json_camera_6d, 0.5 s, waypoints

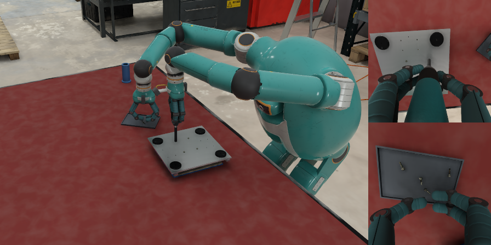R -164 -9 1728, -2 86 52, 100 1 2, 8, tips 0 -13 130, 12 12 131, -12 12 131. L -32 -20 1512, -1 86 51, -32 -49 81, 22, tips 0 20 145, 12 -19 146, -12 -20 146. Base. Camera 913, 2 -86 -52
{"right": {"position": [-0.164, -0.009, 1.728], "rotation": [-0.013, -0.518, 0.855, 1.000, 0.008, 0.020], "gripper": 0.008, "thumb": [0.000, -0.013, 0.130], "index": [0.012, 0.012, 0.131], "middle": [-0.012, 0.012, 0.131]}, "left": {"position": [-0.032, -0.020, 1.512], "rotation": [-0.948, 0.153, -0.281, -0.319, -0.488, 0.813], "gripper": 0.022, "thumb": [0.000, 0.020, 0.145], "index": [0.012, -0.019, 0.146], "middle": [-0.012, -0.020, 0.146]}, "base": [0.000, 0.000, 0.000]}

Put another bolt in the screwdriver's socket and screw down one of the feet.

{"right": {"position": [-0.165, -0.006, 1.729], "rotation": [-0.075, -0.514, 0.855, 0.997, -0.028, 0.070], "gripper": 0.008, "thumb": [0.000, -0.012, 0.130], "index": [0.012, 0.011, 0.131], "middle": [-0.012, 0.011, 0.131]}, "left": {"position": [-0.032, -0.016, 1.514], "rotation": [-0.948, 0.155, -0.279, -0.319, -0.488, 0.813], "gripper": 0.007, "thumb": [0.000, -0.013, 0.127], "index": [0.012, 0.004, 0.136], "middle": [-0.012, 0.007, 0.133]}, "base": [0.000, 0.000, 0.000]}
